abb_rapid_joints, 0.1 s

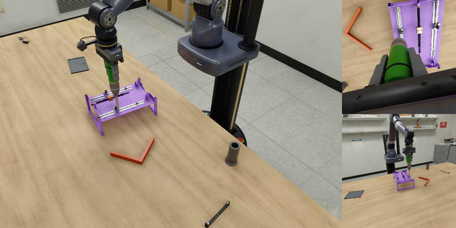R joints -6 45 72 0 63 4, 580 54 261, -1 -1 -100, 3 -100 1, 37. Torso joints 590. Base. Camera 931 858 842, -45 -59 -67, -79 61 1
MoveAbsJ [-6.0,45.1,71.7,-0.2,63.5,4.3], vmax, fine, tool0;
g_MoveTo 36.7;
Set_torso [589.6];
Set_base [0.0,0.0,0.0];

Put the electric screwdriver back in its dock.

MoveAbsJ [-5.9,45.4,71.7,-0.1,63.5,4.3], vmax, fine, tool0;
g_MoveTo 0.2;
